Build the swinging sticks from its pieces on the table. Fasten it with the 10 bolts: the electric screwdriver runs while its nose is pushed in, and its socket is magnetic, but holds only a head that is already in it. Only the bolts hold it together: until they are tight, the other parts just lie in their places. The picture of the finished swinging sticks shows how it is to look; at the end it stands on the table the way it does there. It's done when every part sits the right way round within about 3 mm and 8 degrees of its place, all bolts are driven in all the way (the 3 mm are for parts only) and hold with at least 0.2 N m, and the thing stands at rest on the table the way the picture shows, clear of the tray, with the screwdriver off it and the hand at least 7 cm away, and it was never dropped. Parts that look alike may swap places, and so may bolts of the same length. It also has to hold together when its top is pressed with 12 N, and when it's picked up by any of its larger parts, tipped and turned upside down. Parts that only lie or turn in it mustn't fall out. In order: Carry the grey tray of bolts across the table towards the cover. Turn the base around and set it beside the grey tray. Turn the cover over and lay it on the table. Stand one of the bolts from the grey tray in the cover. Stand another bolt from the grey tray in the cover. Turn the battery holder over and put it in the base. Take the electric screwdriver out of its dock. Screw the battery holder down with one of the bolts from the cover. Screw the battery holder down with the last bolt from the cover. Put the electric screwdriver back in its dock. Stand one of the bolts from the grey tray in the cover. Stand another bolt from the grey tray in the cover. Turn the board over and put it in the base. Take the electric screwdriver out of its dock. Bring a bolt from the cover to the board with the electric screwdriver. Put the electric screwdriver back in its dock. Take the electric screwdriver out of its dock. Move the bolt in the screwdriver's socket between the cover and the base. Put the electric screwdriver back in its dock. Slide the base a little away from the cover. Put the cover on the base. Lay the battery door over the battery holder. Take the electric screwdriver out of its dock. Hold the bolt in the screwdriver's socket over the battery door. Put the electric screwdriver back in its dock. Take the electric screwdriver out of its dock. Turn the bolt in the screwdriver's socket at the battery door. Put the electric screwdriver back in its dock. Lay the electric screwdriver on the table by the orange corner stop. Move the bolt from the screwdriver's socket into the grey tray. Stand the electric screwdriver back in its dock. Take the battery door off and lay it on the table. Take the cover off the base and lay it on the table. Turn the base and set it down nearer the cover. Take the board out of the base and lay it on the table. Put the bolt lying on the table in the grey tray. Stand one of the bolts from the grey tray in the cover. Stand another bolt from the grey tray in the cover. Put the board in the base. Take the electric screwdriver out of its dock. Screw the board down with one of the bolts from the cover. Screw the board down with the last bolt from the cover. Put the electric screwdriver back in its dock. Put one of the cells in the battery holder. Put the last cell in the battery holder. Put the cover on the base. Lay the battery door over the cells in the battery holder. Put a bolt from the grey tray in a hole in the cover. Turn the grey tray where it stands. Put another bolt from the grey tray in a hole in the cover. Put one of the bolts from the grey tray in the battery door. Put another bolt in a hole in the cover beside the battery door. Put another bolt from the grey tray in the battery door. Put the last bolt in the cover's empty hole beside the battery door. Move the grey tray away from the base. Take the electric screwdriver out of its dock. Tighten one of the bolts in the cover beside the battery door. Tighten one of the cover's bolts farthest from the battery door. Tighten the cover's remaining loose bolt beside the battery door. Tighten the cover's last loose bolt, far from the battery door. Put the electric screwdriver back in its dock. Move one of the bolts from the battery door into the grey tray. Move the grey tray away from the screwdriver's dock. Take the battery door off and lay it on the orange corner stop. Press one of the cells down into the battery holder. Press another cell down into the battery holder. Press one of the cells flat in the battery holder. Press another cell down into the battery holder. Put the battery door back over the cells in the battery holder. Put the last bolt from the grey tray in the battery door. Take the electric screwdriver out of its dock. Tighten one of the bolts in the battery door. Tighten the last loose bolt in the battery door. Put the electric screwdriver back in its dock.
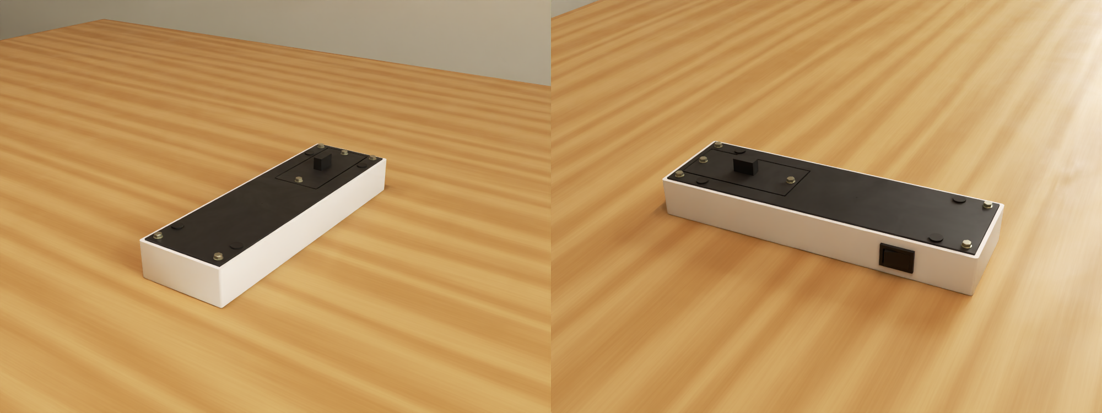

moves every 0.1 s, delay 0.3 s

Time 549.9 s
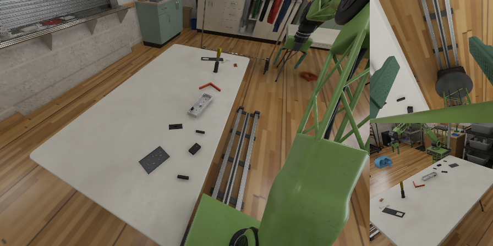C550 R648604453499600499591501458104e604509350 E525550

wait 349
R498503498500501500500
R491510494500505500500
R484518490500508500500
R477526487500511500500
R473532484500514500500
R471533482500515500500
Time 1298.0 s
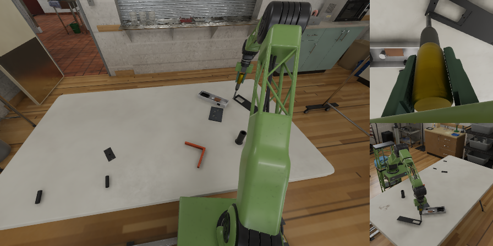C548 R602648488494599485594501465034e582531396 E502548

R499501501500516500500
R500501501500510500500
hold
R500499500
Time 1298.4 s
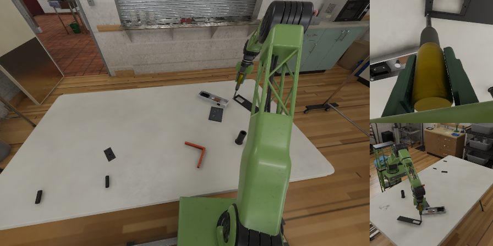C548 R601648488490599488579501439034e583530396 E502548

R500497500
R500495500
R500494500
R500493500
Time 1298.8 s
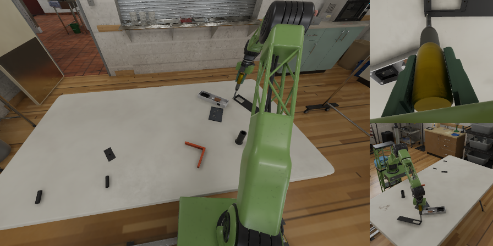C548 R601648488488599488574501432034e583530396 E502548

R501492500
R502488500
R503486502
R504487504
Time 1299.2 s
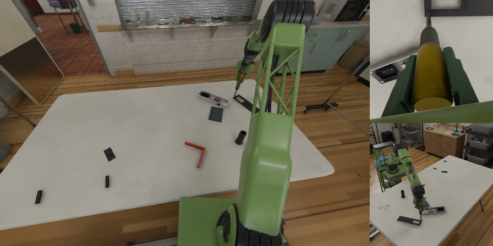C548 R601646488488599489574501433034e583529395 E502548

R505491505
R503495503
hold
hold
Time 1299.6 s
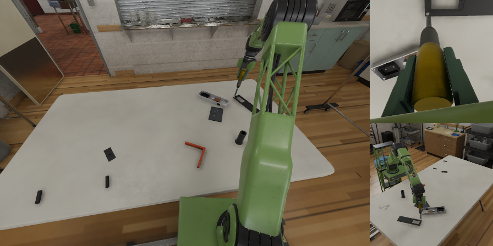C548 R603641489488599489574501433034e583528394 E502548

hold
hold
hold
hold
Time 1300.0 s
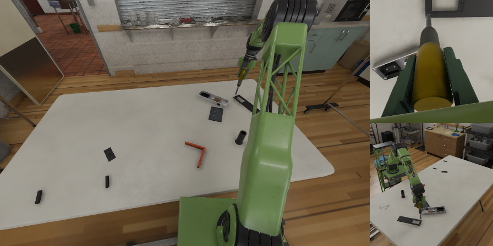C548 R603640490488599489574501433034e584529394 E502548

hold
hold
hold
hold
hold
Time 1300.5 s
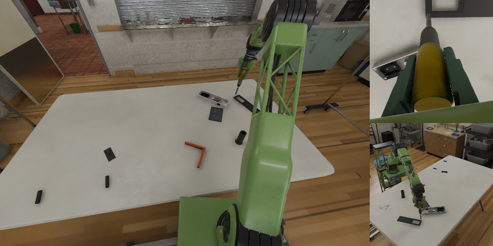C548 R603640490488599489574501433034e584529394 E502548

hold
hold
hold
hold
hold
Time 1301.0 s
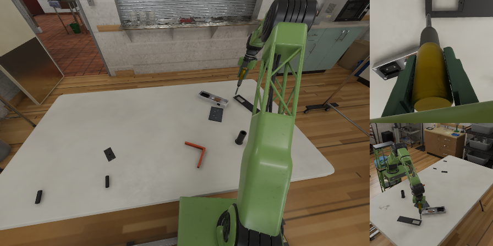C548 R603640490488599489574501433034e584529394 E502548

hold
hold
hold
hold
hold
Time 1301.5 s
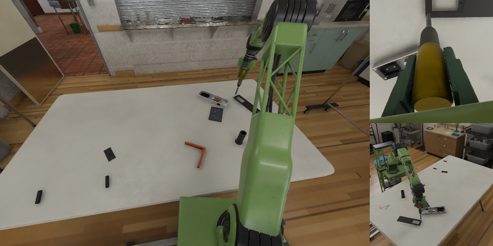C548 R603640490488599489574501433034e584529394 E502548

hold
hold
hold
hold
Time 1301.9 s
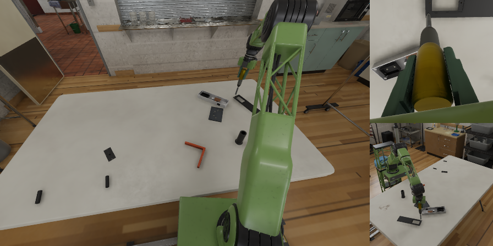C548 R603640490488599489574501433034e584529394 E502548

hold
hold
hold
hold
hold
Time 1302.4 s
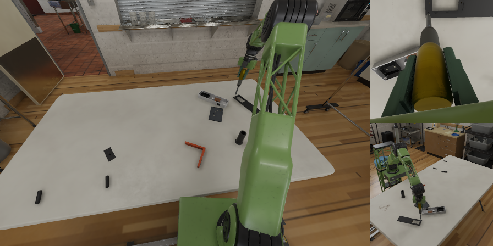C548 R603640490488599489574501433034e584529394 E502548

hold
hold
hold
hold
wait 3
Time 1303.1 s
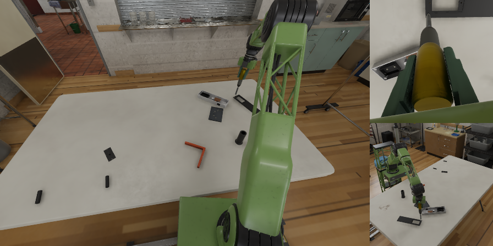C548 R603640490488599489574501433034e584529394 E502548

hold
hold
hold
hold
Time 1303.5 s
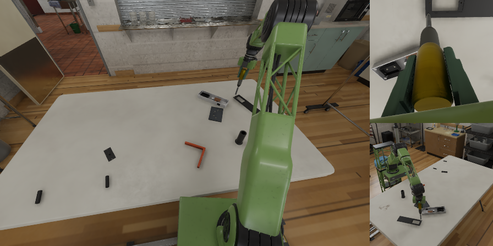C548 R603640490488599489574501433034e584529394 E502548

hold
hold
hold
hold
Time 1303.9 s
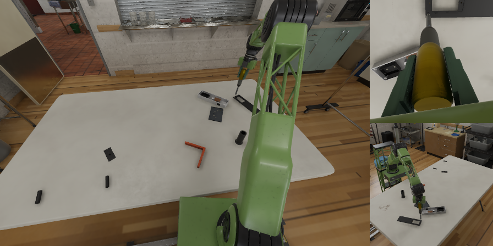C548 R603640490488599489574501433034e584529394 E502548

hold
hold
hold
hold
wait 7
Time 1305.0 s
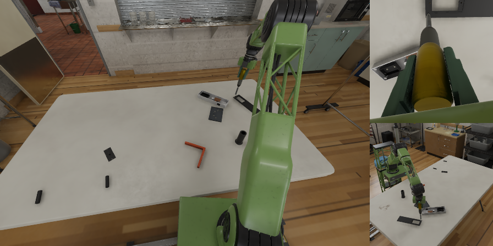C548 R603640490488599489574501433034e584529394 E502548

hold
hold
hold
R500501499
R499507498
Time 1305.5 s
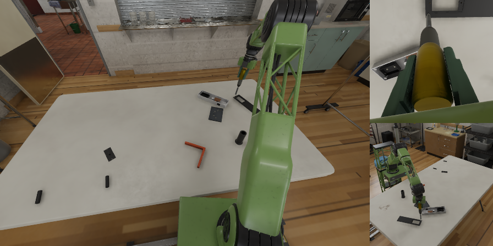C548 R603640490488599489574501433034e584529394 E502548

R498511497
R498511498
R499508499
R500504501
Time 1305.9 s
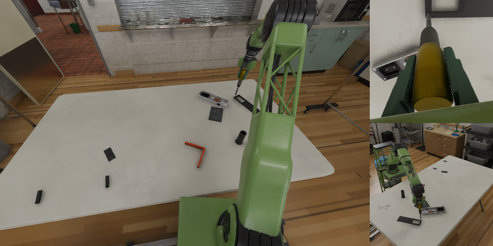C548 R603641490488599489574501433034e584529394 E502548

R500501501
hold
hold
hold
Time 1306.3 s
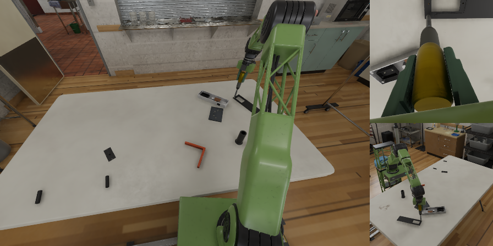C548 R603645489488599489574501433034e584530395 E502548

hold
hold
hold
hold
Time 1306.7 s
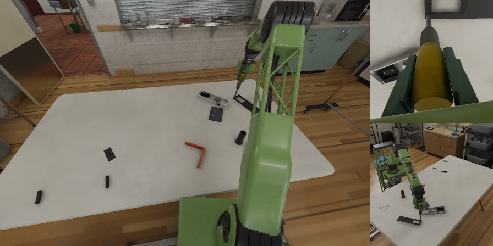C548 R603645489488599489574501433034e584530395 E502548

hold
hold
hold
hold
hold
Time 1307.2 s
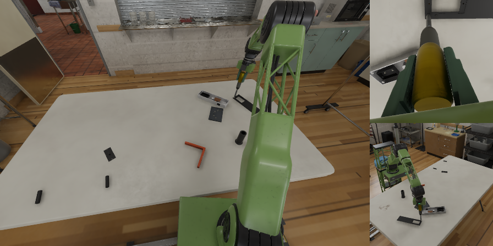C548 R603645489488599489574501433034e584530395 E502548

hold
hold
hold
hold
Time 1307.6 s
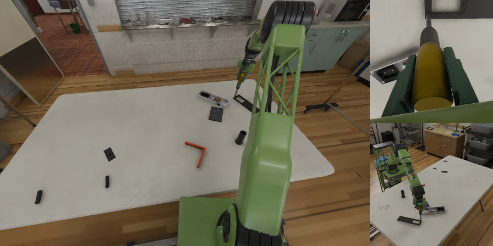C548 R603645489488599489574501433034e584530395 E502548

hold
hold
hold
R499499500
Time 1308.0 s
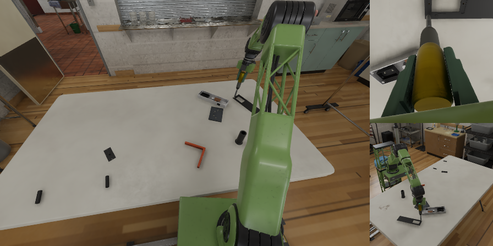C548 R603645489488599489574501433034e584530395 E502548

hold
hold
hold
hold
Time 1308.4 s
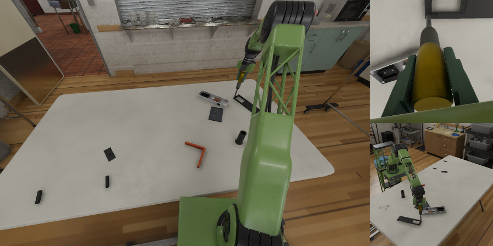C548 R602645489488599489574501433034e584530395 E502548

hold
hold
hold
hold
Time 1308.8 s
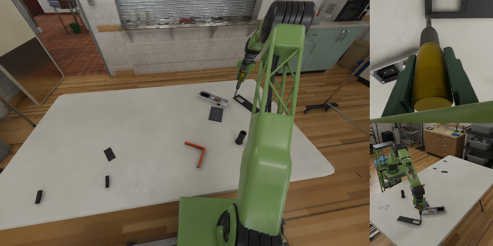C548 R602645489488599489574501433034e583530395 E502548

hold
hold
R500501500
R501503500500499500500
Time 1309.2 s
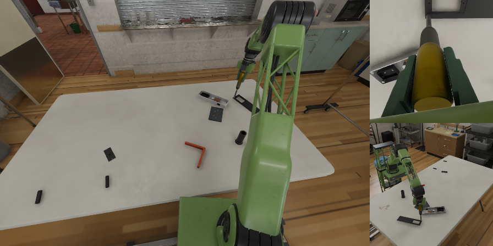C548 R602645489488599489574501433034e583530395 E502548

R501504499500492500500
R500504499500485500500
R500503499500482500500
R500503500500481500500
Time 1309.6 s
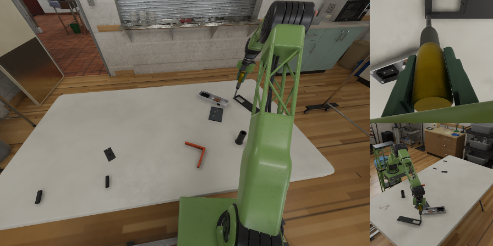C548 R603646489489599488575501434034e584531396 E502548

R502503500500481500500
R502501499500481500500
R502499499500481500500
R501499499500481500500
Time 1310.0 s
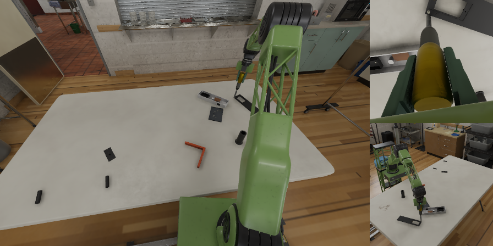C548 R603647489493599486591501458034e583531396 E502548

R500500500500481500500
R500499500500481500500
R501500500500482500500
R501500499500482500500
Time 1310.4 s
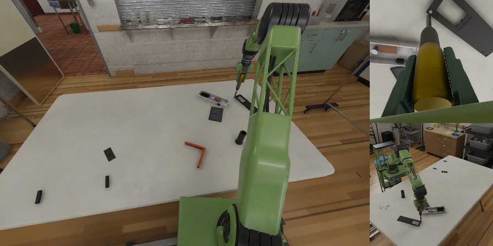C548 R603647488497599484599501486034e582532397 E502548

R501500500500481500500
R501500501500481500500
R501500501500482500500
R501500501500482500500
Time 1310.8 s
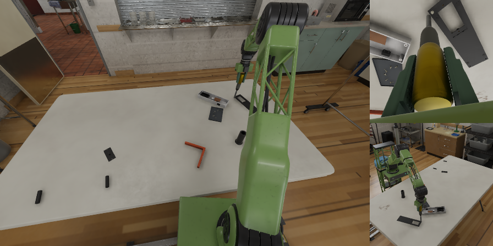C548 R604648488502599484599501515034e580532397 E502548

R501500500500481500500
R501500500500481500500
R501499500500481500500
R501500500500483500500
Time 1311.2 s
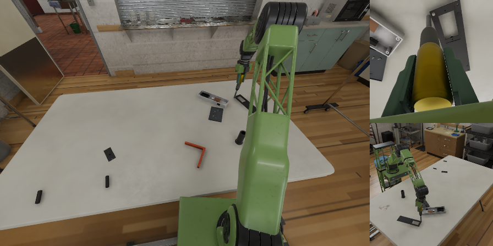C548 R604648488506599486590501543034e579531397 E502548

R501500500501490500500
hold
R500497500
R500496500
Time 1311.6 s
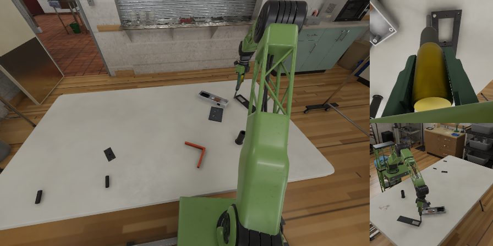C548 R605649488510599488576500565034e578530397 E502548

R500495500
R499494500
R499493500
R500491500
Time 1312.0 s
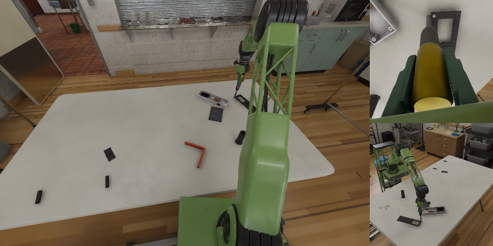C548 R605648488510599489575500566034e578529396 E502548

R500489502
R498487504
R496488505
R496491505
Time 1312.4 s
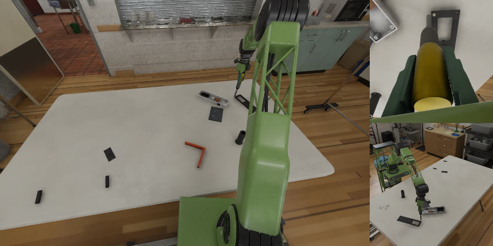C548 R605645488510599489575500566034e578528395 E502548

R497495503
R499498501
hold
hold
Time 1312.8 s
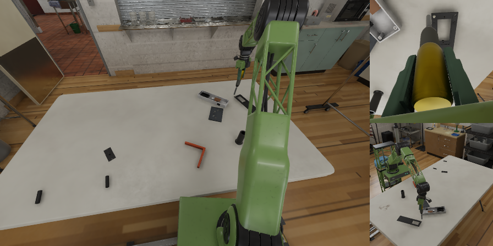C548 R603641491510599489575500566034e577528395 E502548

hold
hold
hold
hold
hold
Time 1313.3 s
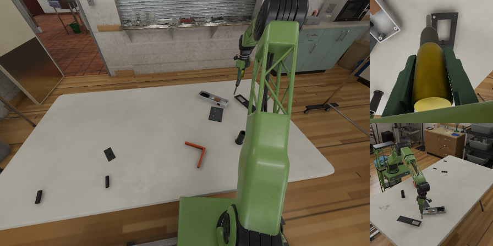C548 R603641491510599489575500566034e577528395 E502548

hold
hold
hold
hold
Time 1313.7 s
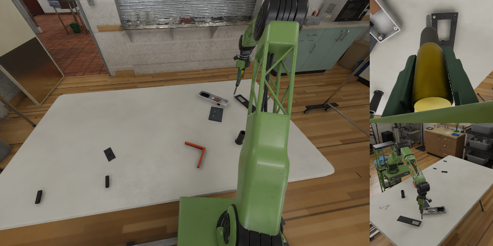C548 R603641491510599489575500566034e577528395 E502548

hold
hold
hold
hold
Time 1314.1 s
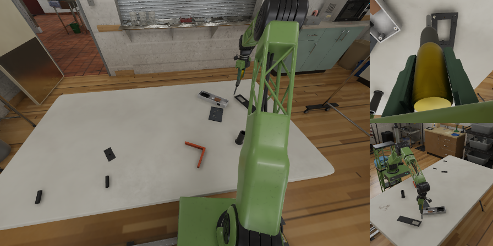C548 R603641491510599489575500566034e577528395 E502548

hold
hold
hold
hold
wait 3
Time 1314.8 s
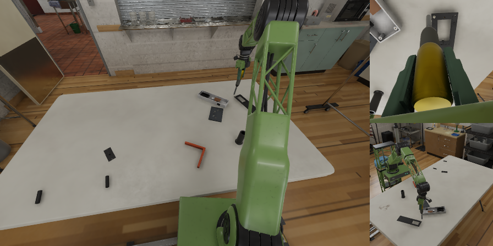C548 R603641491510599489575500566034e577528395 E502548

hold
hold
hold
hold
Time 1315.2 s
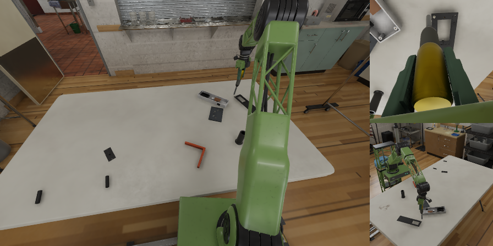C548 R603641491510599489575500566034e577528395 E502548

hold
hold
hold
hold
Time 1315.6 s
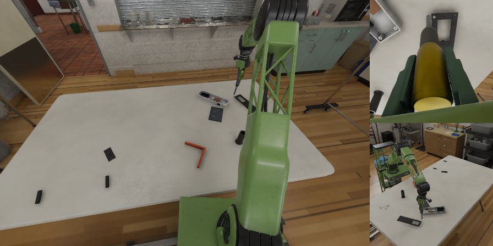C548 R603641491510599489575500566034e577528395 E502548

hold
hold
hold
hold
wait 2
